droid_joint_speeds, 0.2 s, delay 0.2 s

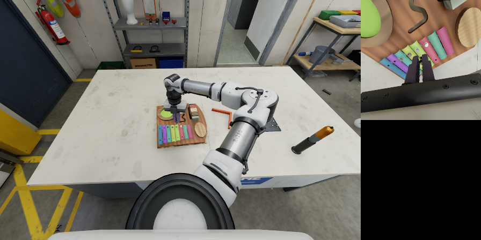R joints 44 94 -104 99 -80 86 66, 707 19 91, -21 -7 -97, -21 -97 12, 8. Torso joints 658. Base. Head 0 52. Camera 245 0 683, 62 0 -79, 0 -100 0

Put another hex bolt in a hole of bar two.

[-0.23, -0.30, 0.02, -0.24, -0.07, 0.02, -0.21, 0.93, 0.027, 0.000, 0.000, 0.00, 0.00, 0.00]
